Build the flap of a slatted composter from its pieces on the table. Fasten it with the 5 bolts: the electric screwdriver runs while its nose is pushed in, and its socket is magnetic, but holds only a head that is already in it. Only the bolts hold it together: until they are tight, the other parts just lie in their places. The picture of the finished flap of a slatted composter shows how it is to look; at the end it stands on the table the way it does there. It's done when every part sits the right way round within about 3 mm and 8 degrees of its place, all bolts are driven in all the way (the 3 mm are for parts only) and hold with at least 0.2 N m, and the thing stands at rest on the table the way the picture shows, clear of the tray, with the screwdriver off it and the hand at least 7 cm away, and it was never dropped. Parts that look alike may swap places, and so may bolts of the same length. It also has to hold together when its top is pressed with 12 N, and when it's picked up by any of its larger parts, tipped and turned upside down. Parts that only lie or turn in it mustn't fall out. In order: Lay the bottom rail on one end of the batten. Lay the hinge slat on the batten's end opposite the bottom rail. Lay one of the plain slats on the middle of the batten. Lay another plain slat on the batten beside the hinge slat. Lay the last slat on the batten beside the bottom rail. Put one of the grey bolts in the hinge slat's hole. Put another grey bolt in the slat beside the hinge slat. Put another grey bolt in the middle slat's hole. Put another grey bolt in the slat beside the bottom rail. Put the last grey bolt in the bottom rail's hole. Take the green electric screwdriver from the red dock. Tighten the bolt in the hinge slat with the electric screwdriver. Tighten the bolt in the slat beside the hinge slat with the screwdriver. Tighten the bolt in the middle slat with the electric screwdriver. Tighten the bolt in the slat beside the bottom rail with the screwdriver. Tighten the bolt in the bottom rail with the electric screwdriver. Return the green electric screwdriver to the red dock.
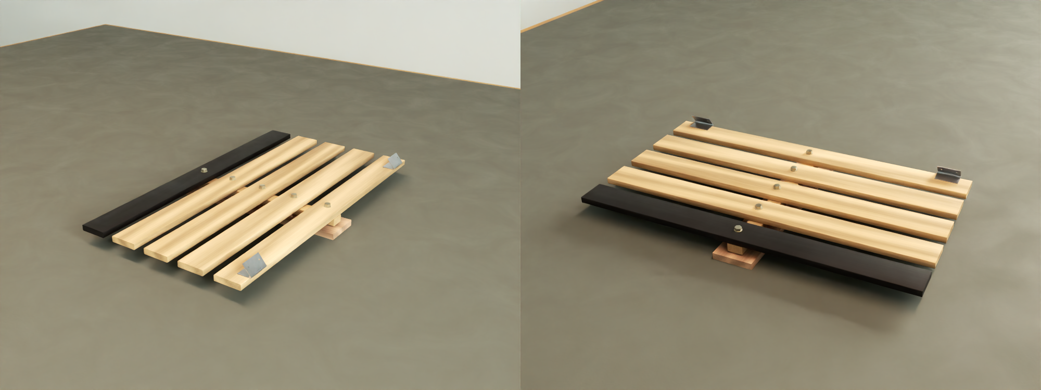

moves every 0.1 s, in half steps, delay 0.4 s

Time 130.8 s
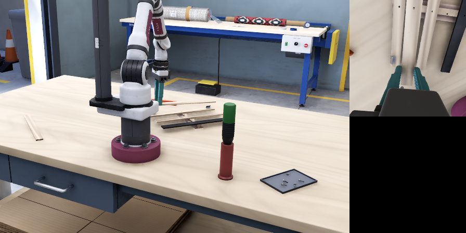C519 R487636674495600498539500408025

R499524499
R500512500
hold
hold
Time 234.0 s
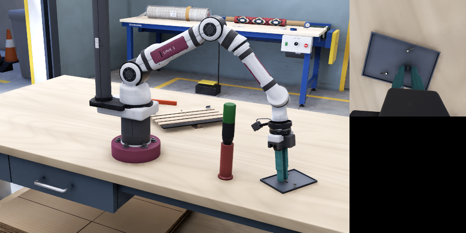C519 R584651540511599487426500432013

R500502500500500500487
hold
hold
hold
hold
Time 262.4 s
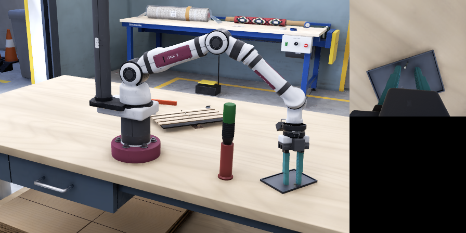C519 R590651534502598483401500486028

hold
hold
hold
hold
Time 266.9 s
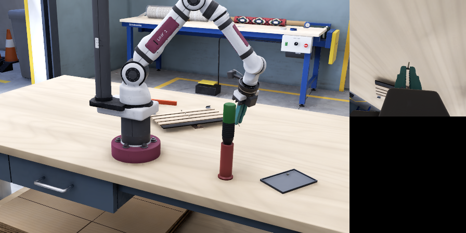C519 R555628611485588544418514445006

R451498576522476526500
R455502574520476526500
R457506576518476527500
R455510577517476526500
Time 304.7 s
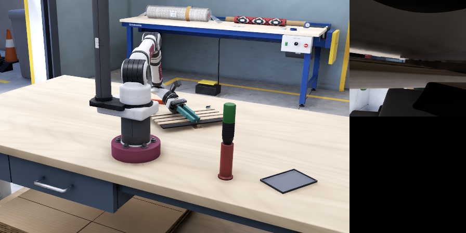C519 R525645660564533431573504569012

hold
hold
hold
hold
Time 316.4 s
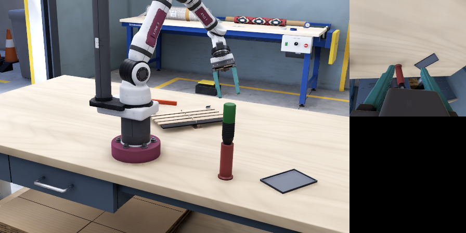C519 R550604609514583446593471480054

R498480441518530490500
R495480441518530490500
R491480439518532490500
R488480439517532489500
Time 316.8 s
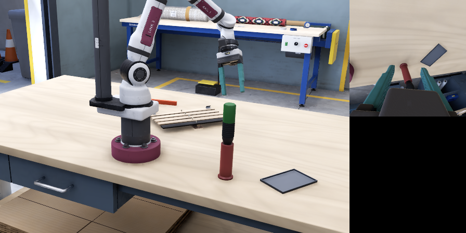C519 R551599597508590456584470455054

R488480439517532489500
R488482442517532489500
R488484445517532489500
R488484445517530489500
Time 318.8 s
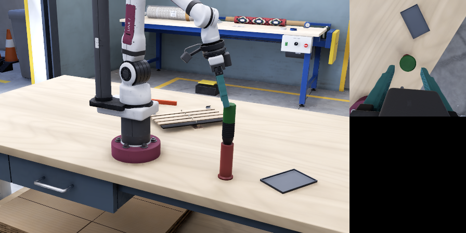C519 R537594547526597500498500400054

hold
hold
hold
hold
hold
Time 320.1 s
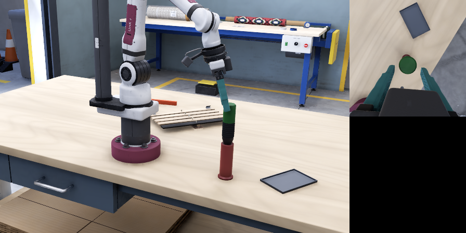C519 R538598547526597499499500400054

R511540500
R507528501
R503514500
R503506500
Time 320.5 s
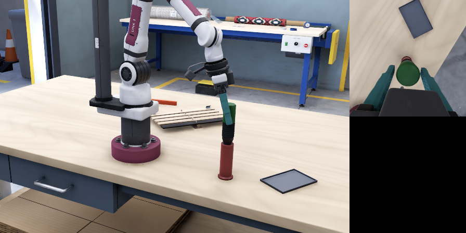C519 R541610547526597500499500400054

hold
R500500500500500500460
R500498500500500500460
R500498500500500500460
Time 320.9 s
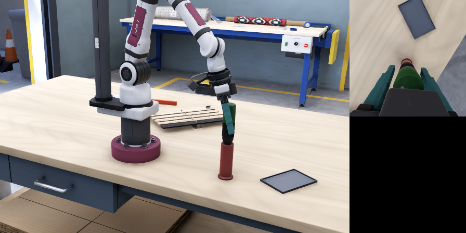C519 R542614547526597500498500400054

hold
R500500500500500500461
hold
hold
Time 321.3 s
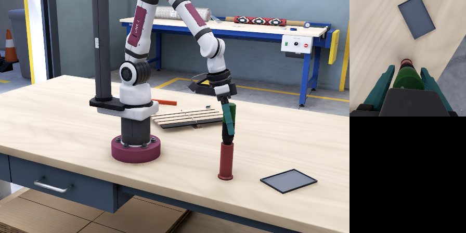C519 R543614547526597499498500400046

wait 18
R500496500
R501486499
R501466499
R500444500
R500430500
R500424500
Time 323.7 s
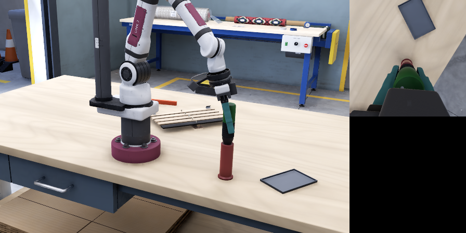C519 R543613547526597499498500400037

R500420500
R499420501
R499428504
R503444509
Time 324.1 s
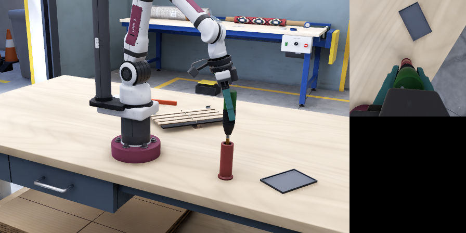C519 R542599547526597499498500400037

R510458524501498501500
R519470551501494501500
R526478575501492501500
R530484594503492503500
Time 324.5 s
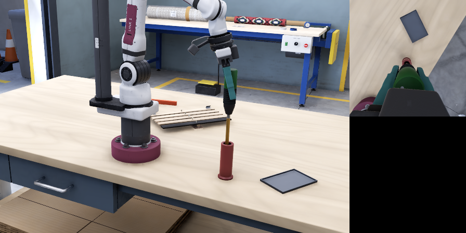C519 R542585548526597499498500400037

R529490604503492503500
R524498608503490503500
R520502609504490501500
R516504610504490501500
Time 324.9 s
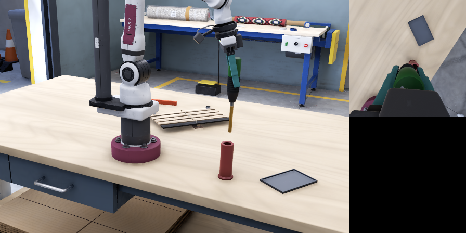C519 R547580562523597500502500400037

R512504612501490501500
R506502612501490501500
R502504613501490501500
R496506613503490500500
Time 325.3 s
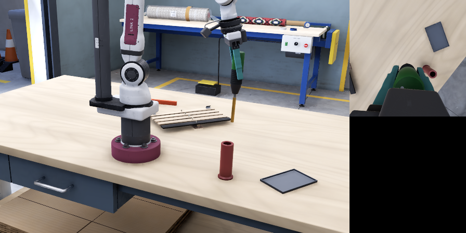C519 R552581584522598502509500400037

R492508612503490500500
R485508610503490500500
R478508609501490501500
R472506609501492501500
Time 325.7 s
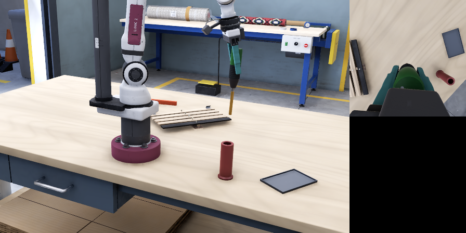C519 R553582607521598502515499401037

R468502610503492500500
R464502609503492500500
R462504607503490500500
R458512606503490500500
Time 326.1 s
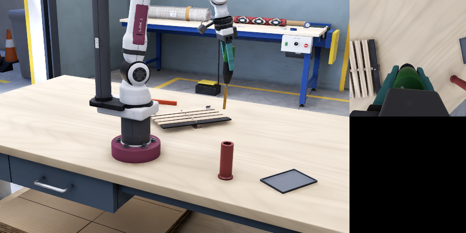C519 R549584630520598503521498402037

R455518606501492499500
R452520603503492497500
R447520597504492499500
R442522593503492500500
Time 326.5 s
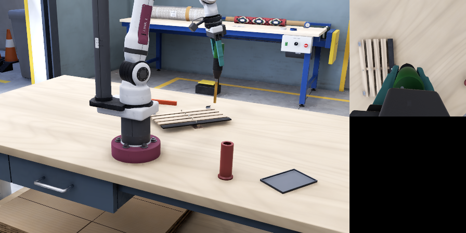C519 R540586655521598504528498404037

R440524590503492500500
R437526584504492499500
R436528580504492499500
R436530574503494500500
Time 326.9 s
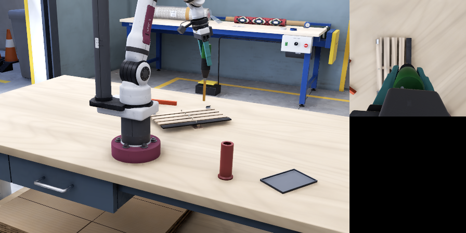C519 R531590672523597506532498405037

R444534560503494500500
R459538541
R476536524
R487530510
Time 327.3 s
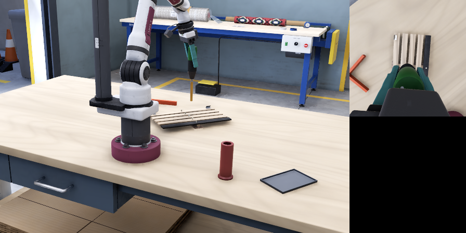C519 R518596689524597508536499407037

R494522503
R497516500
R500510500
hold
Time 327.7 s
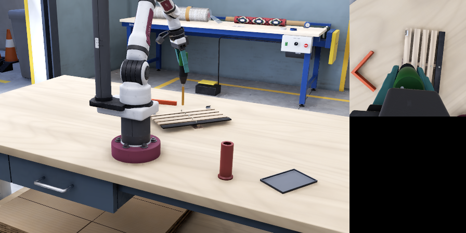C519 R512603695524597509538500407037

hold
hold
hold
hold
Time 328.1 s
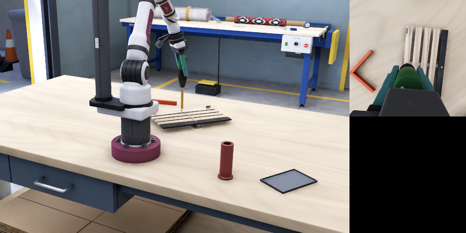C519 R512606695523597509538500407037

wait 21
R497500500
R496502501
R496502501
R499502501
R500504500
R500504500
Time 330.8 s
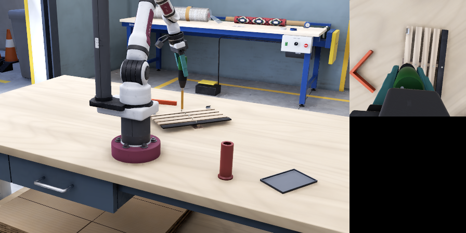C519 R512607695524597509538500407037

R499502499
R499504499
R500506500
R500508500
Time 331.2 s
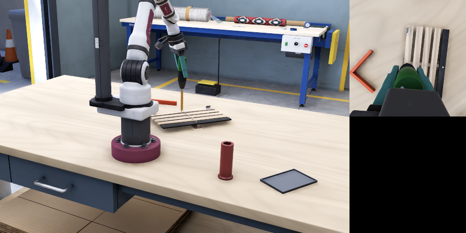C519 R512607695524597509538500407037

R501510499
R501510499
R501510499
R500510500
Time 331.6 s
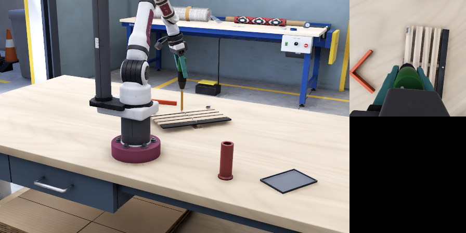C519 R511608695524597509538499407037

hold
R501510501
hold
hold
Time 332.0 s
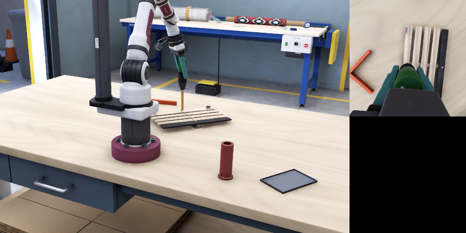C519 R512608695523597508538499407037

hold
hold
hold
hold
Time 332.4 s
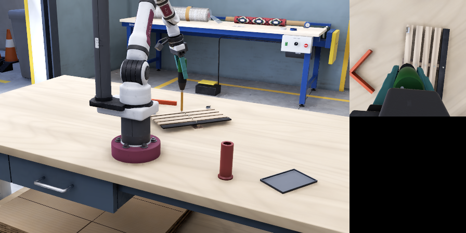C519 R512609695523597509538500407037

hold
hold
hold
hold
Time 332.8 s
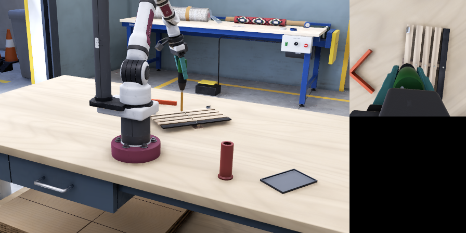C519 R512609695523597509538500407037

hold
hold
hold
hold
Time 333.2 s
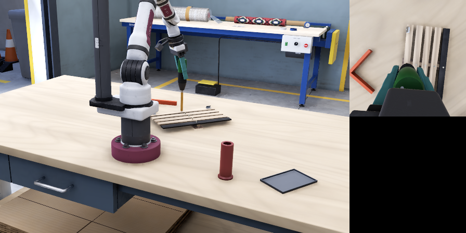C519 R512609695523597509538500407037

hold
hold
hold
hold
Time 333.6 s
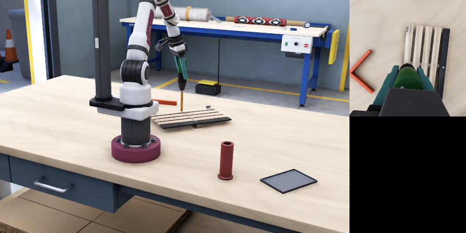C519 R512609695523597509538500407037

hold
hold
hold
hold
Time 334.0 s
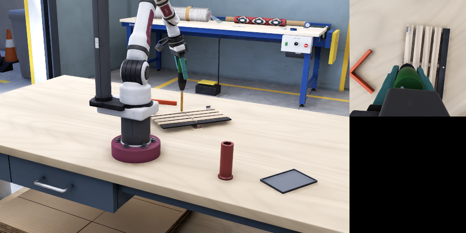C519 R512609695523597509538500407037

hold
hold
hold
hold
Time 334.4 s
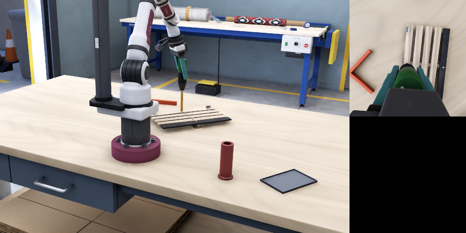C519 R512609695523597509538500407037

hold
hold
hold
hold
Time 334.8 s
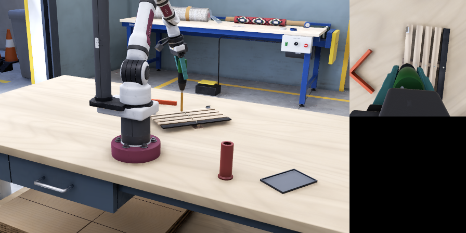C519 R512609695523597509538500407037

hold
hold
hold
hold
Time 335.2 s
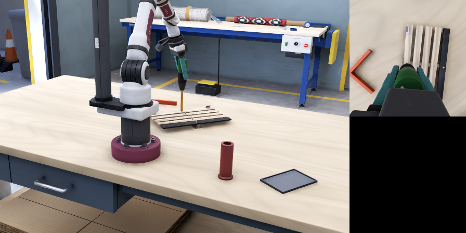C519 R512609695523597509538500407037

hold
hold
hold
hold
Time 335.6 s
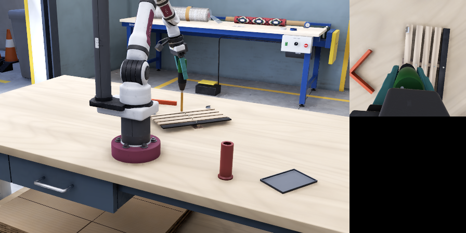C519 R512609695523597509538500407037

hold
hold
hold
hold
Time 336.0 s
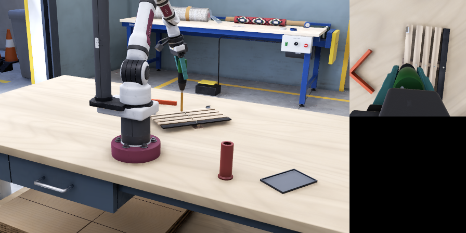C519 R512609695523597509538500407037

hold
hold
hold
hold
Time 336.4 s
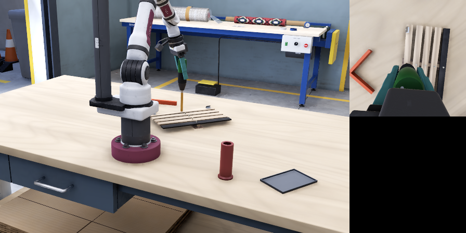C519 R512609695523597509538500407037

R500506500
R501516501
R501524501
R501522501
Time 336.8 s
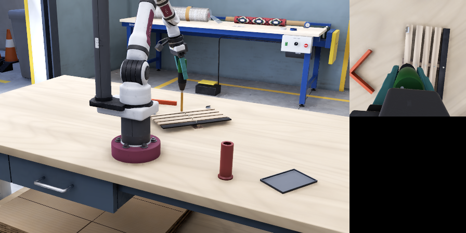C519 R512609695523597509538500407037

R500524500
hold
R501524499
hold
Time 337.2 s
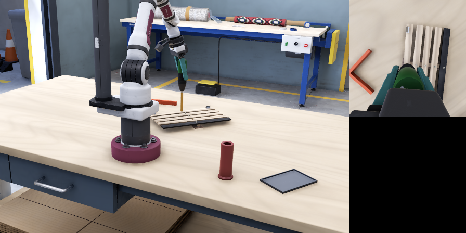C519 R512610695523597509538499407037

hold
hold
hold
R501524499
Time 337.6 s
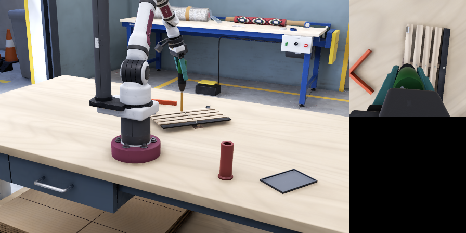C519 R512610695524597509538499408037

hold
hold
hold
hold
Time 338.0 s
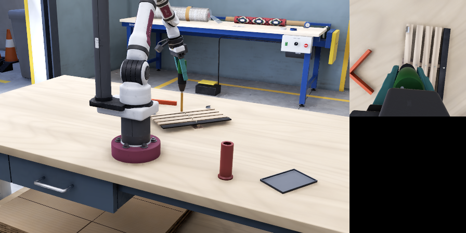C519 R512610695524597509538499408037

hold
hold
hold
hold
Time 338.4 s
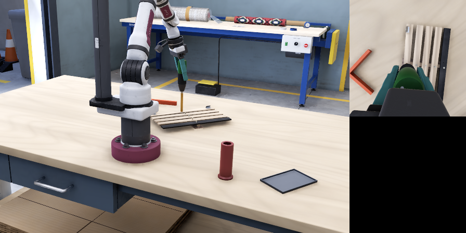C519 R512611695524597509538500407037

hold
hold
hold
hold
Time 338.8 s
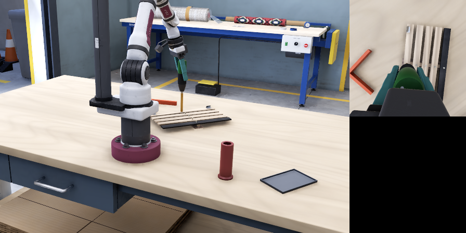C519 R512611695524597509538500408037

hold
hold
hold
hold
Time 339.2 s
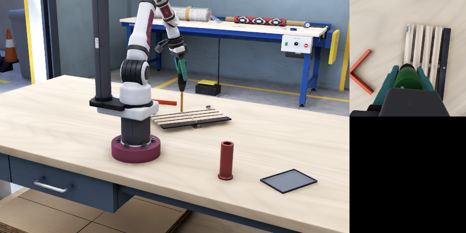C519 R512611695524597509538500407037

hold
hold
hold
hold
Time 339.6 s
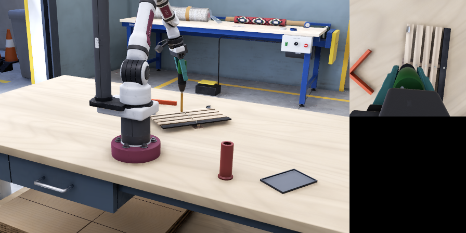C519 R512611695524597509538500407037

hold
hold
hold
hold
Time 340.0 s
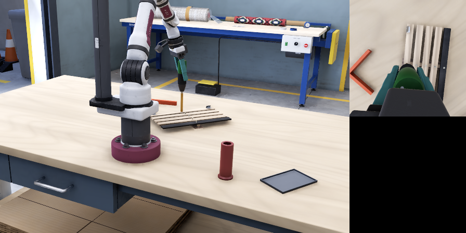C519 R512611695524597509538500407037

hold
hold
hold
hold
R501518499
